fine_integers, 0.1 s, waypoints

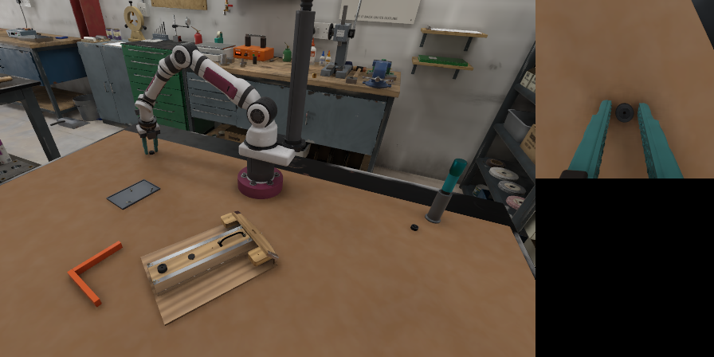R -17 -538 16, -16 -27 -95, -87 50 0, 31. Camera 785 337 599, -78 -30 -55, -39 92 4
-1675,-53831,1603,14294,-24773,2218,3068

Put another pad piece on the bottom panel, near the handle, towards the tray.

-1651,-53810,1558,14290,-24772,2219,1868
